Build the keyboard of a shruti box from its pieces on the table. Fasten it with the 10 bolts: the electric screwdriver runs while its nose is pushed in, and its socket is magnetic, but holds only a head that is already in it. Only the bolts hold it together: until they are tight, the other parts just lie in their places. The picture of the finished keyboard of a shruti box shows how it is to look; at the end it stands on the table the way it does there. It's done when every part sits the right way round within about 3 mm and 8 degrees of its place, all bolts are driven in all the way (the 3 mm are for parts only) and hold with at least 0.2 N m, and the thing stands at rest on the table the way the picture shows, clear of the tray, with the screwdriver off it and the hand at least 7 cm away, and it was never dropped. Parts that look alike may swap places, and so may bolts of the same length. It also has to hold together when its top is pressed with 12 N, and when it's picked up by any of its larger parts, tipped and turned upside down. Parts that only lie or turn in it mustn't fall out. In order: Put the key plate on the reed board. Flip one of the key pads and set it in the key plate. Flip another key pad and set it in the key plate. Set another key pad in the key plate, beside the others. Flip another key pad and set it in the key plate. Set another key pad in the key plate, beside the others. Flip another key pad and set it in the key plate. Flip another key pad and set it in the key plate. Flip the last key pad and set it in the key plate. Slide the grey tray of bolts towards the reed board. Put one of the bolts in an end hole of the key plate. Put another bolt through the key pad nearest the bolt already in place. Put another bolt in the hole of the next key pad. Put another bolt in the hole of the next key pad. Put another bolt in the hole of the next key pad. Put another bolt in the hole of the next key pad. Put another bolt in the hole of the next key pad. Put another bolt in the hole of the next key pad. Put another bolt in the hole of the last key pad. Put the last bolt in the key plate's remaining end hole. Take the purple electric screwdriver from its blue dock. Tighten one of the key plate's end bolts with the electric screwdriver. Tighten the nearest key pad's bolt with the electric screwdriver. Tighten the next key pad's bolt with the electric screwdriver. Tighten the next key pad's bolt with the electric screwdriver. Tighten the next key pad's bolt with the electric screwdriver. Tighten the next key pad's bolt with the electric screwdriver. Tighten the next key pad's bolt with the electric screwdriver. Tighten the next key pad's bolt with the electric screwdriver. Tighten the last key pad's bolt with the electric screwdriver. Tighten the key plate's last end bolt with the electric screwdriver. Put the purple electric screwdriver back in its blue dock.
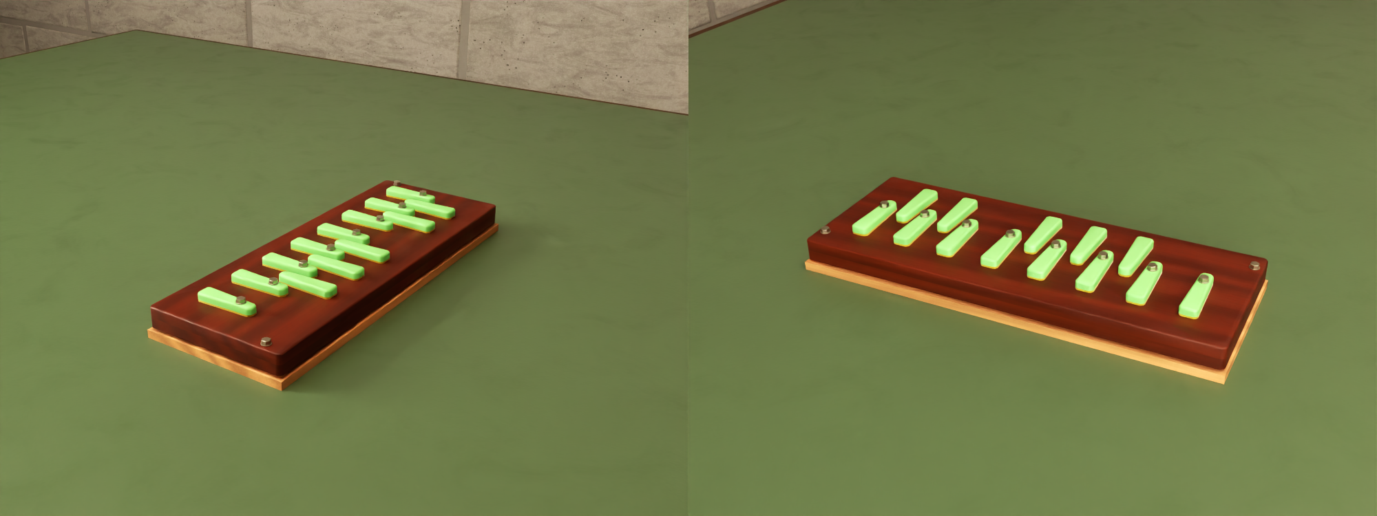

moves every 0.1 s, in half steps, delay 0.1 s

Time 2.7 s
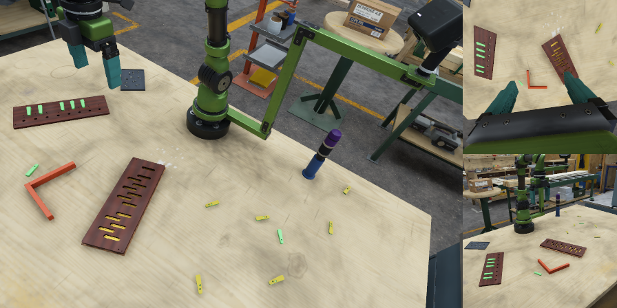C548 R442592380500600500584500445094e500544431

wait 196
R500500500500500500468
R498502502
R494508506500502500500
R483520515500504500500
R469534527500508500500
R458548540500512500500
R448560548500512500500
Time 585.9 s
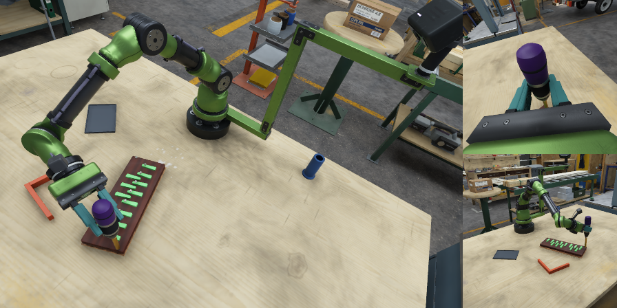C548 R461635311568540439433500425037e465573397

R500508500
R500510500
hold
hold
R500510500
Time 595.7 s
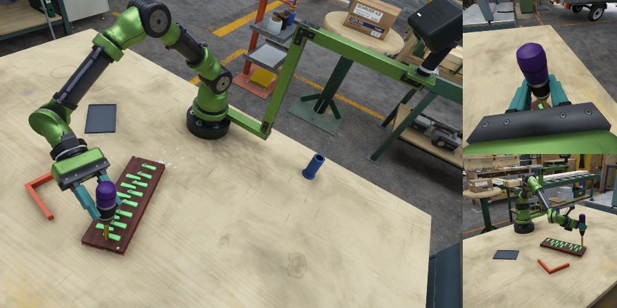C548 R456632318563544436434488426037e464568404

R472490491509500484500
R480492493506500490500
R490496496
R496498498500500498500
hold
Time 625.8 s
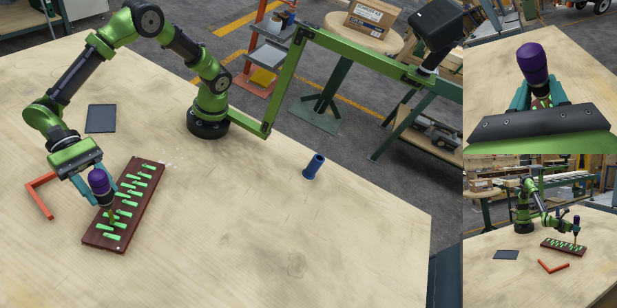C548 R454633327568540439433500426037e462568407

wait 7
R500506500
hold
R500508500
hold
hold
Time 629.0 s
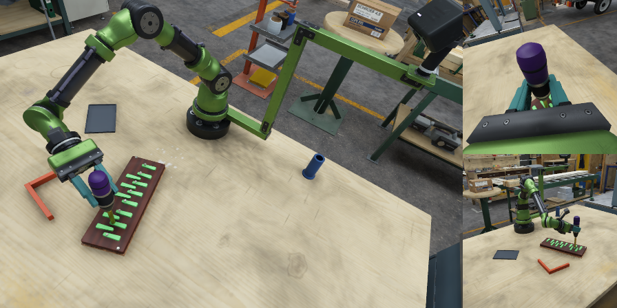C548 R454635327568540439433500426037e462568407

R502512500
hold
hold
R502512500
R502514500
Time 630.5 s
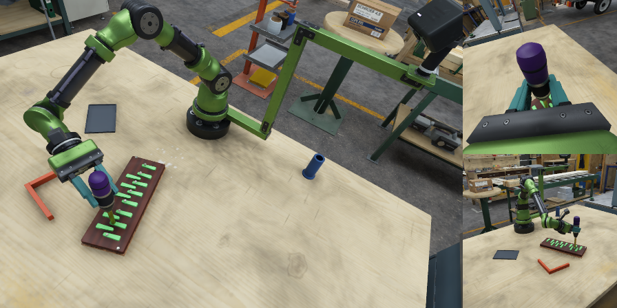C548 R454635327568540439433500426037e462569407

hold
R500512500
hold
R502512500
R502512500
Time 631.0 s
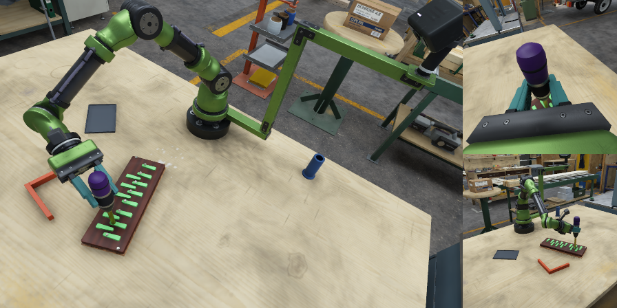C548 R454635327568540439433500426037e462569407

hold
hold
hold
hold
hold
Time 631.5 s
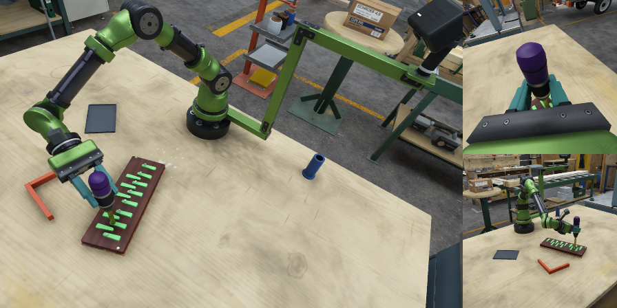C548 R454635327568540439433500426037e462569407

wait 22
R502510500
R502506500
R502500502498500502500
R504498506496500504500
R508500508494500506500
R513502511490500510500
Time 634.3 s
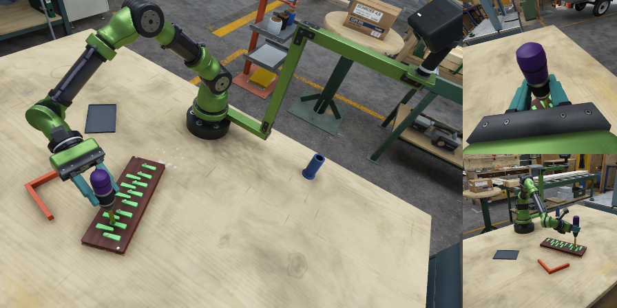C548 R455634327567540438433497426037e462568407

R515502513488500511500
R513504513488500511500
R513504515488498511500
R515504515489498513500e514484507
R515504515487500513500
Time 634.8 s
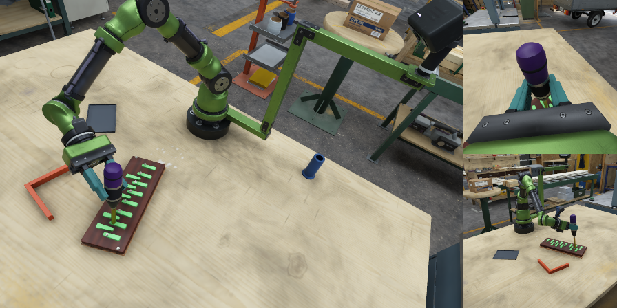C548 R458635331563539433434481427037e465563411

R517506517487500513500
R517508517487500515500
R515508515487500513500
R513506513488498511500
R508500508494498506500
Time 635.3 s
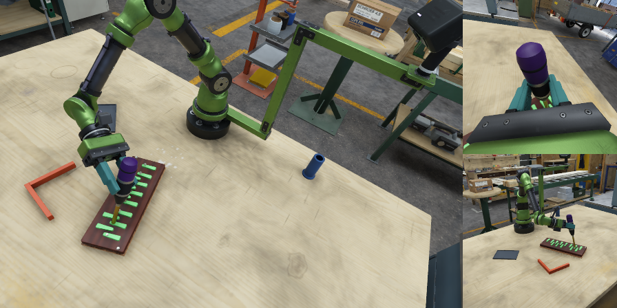C548 R463636336558537427438461431037e468559416

R504494502
R500484500
R496478498
R492480496506502496500
R488486495514502493500
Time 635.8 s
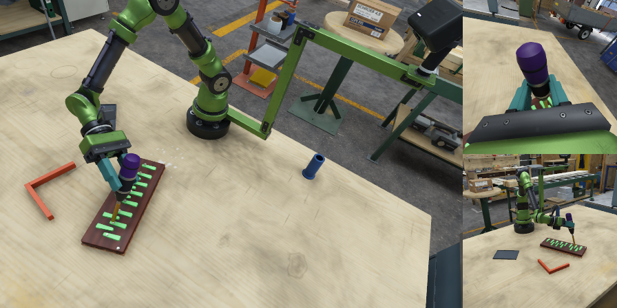C548 R463634336558538427438462431037e470558416

R484490493518502491500
R482494493517502487500
R484496491517500485500
R484496491517500485500
R484494493515500483500
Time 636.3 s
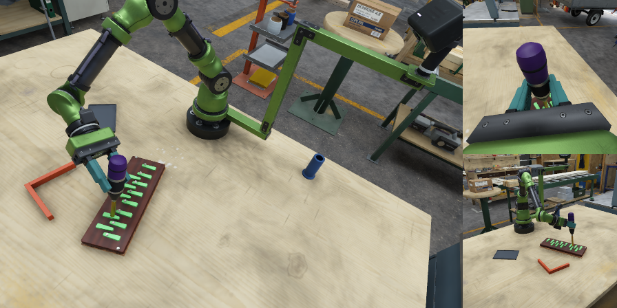C548 R458632334562544435434483427037e468560413

R482492493513500483500
R484492493509500484500
R486494493507500486500
R490494494504500492500
R496494498502500496500
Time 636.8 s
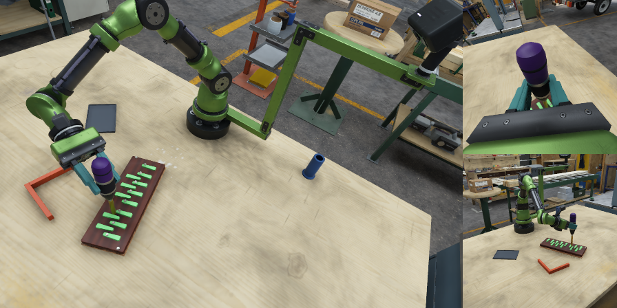C548 R454630332568541439433499425037e464565410

hold
hold
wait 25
R502500502
R504500506
R509500512
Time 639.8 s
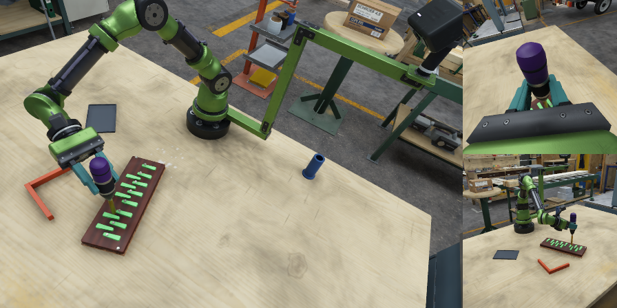C548 R454630332568541439433499426037e464565410

R511502516
R507504514
R502504508
hold
hold
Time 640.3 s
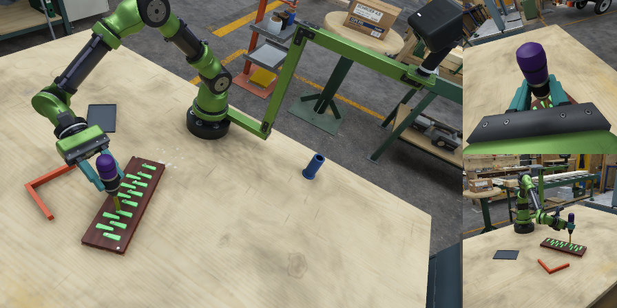C548 R456631335568541439433499426037e465563412

R500500500
hold
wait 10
R502498500
R502500500
hold
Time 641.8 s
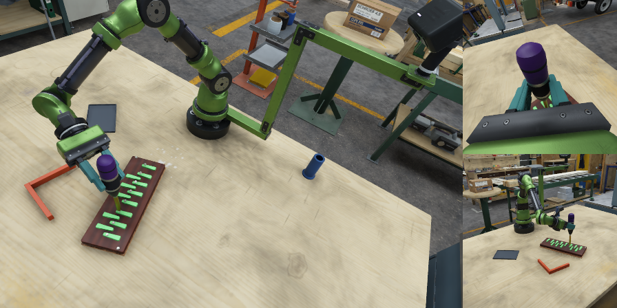C548 R456632335568541439433499426037e465563411

R500502500
R500504500
hold
R500502498
hold
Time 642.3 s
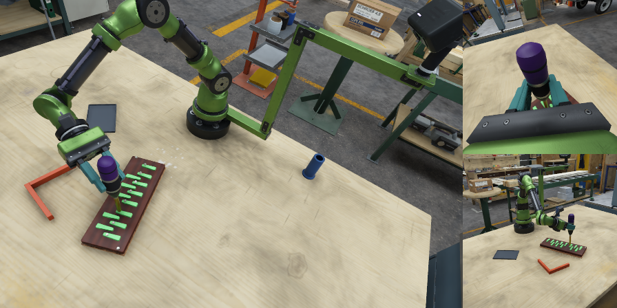C548 R456633335568541439433499426037e465563411

R500500500
R500500502
R500502500
hold
R500504500
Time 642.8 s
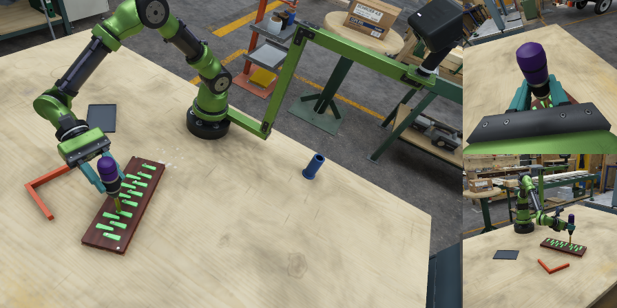C548 R456633335568540439433499426037e465564411

hold
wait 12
R500504500
R500506500
R500508500
hold
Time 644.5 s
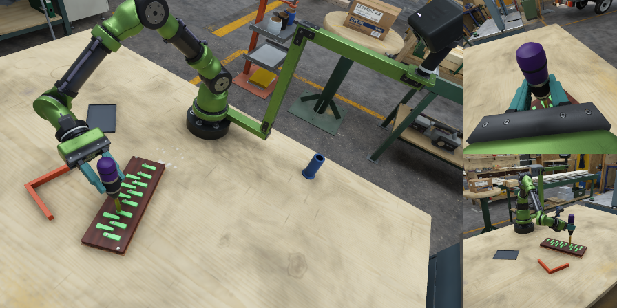C548 R456633335568540439433500426037e464564411

hold
R500508500
hold
hold
R502508500
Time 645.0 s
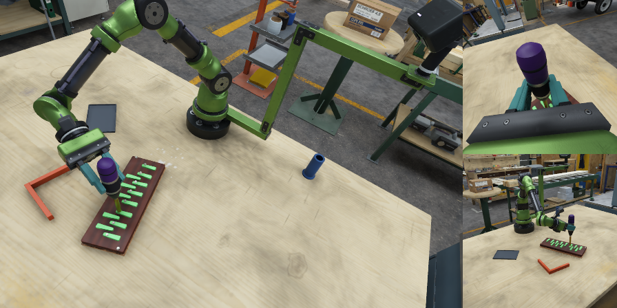C548 R456634335568540439433500426037e464564411

hold
hold
R500508500
hold
hold
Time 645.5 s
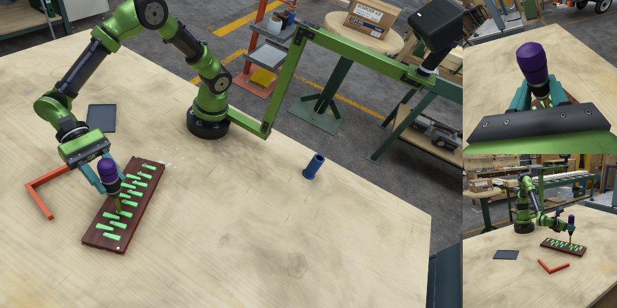C548 R456634335568540439433500426037e464564411

R502508500
hold
hold
hold
hold
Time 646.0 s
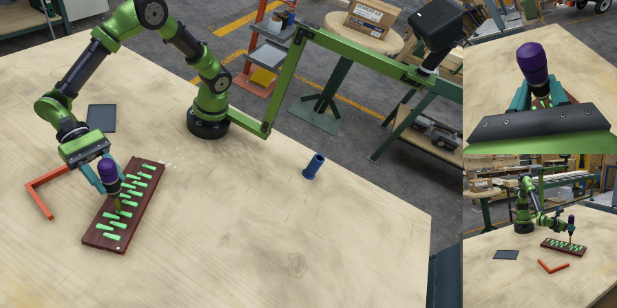C548 R456634335568540439433500426037e464564411

hold
hold
R500508500
hold
R500508500
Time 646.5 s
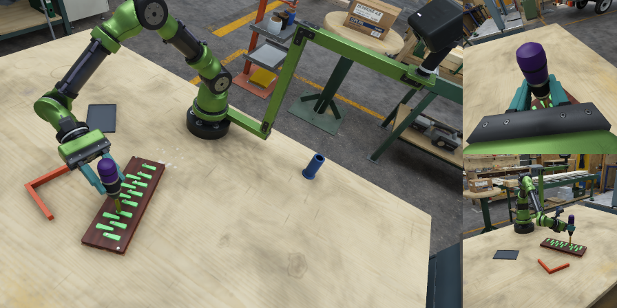C548 R456634335568540439433500426037e464564411

R502510500
hold
R502508500
hold
hold
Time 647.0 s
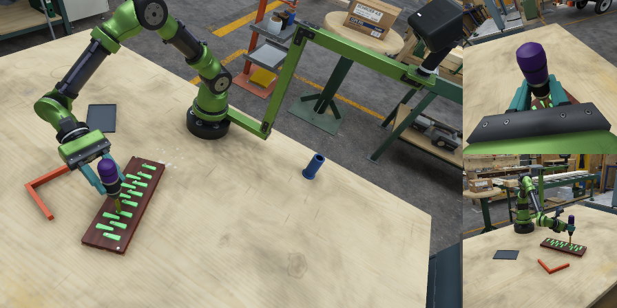C548 R456635335568540439433500426037e464565411

hold
hold
hold
hold
R500510500
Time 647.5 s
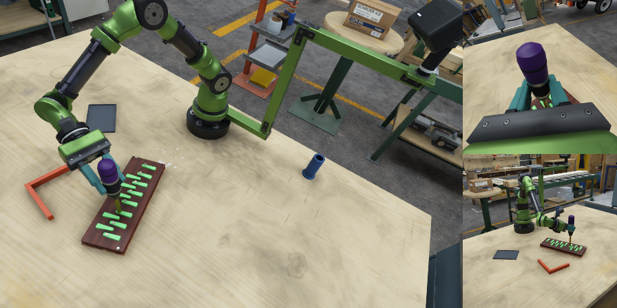C548 R456635335568540439433500426037e464565411

hold
R500512500
hold
R502512500
hold
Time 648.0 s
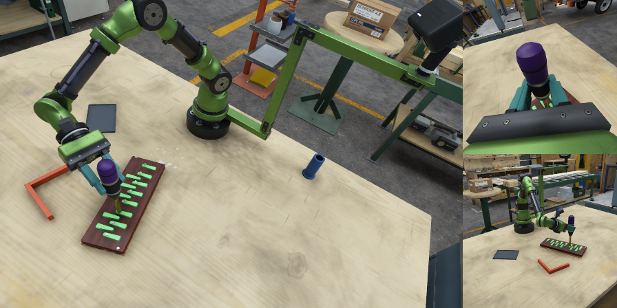C548 R456635335568540439433500426037e464565410

hold
R502512500
hold
hold
R502514500
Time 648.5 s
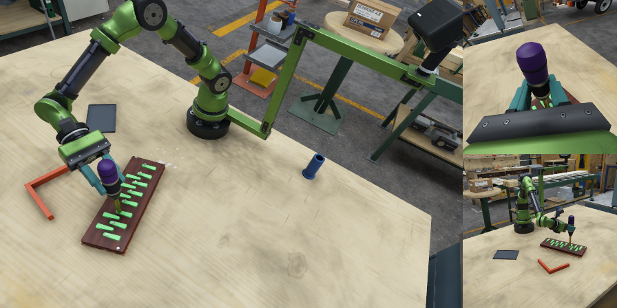C548 R456635335568540439433500426037e464565410

hold
R502512500
hold
hold
hold
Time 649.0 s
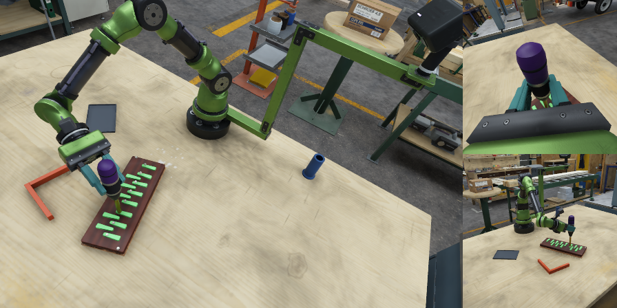C548 R456635335568540439433500426037e464565410

R502512500
hold
hold
R502512500
hold
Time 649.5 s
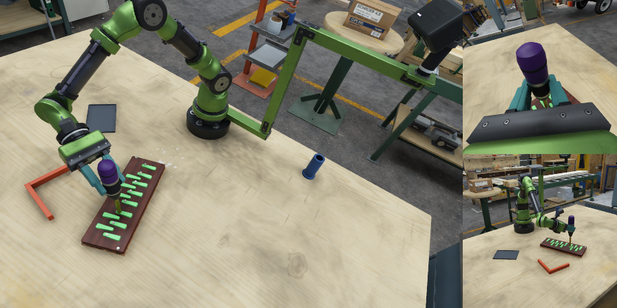C548 R456635335568540439433500425037e463565410

hold
R502514500
R502512500
hold
hold
R502514500
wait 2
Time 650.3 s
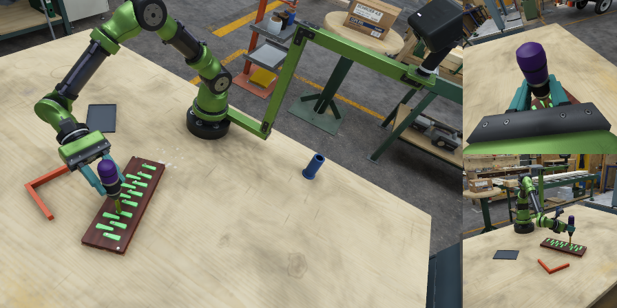C548 R456635335568540439433500426037e463565410

hold
hold
hold
Re502504490
hold
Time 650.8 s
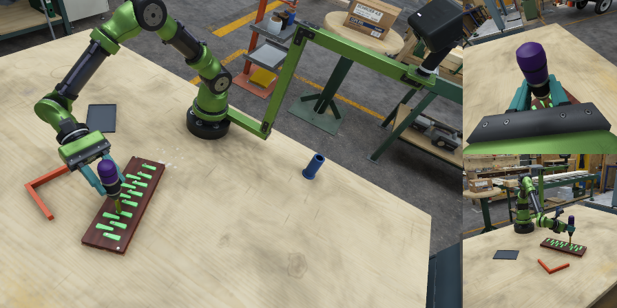C548 R456635335568540439433500426037e464565410

hold
hold
hold
hold
hold
hold
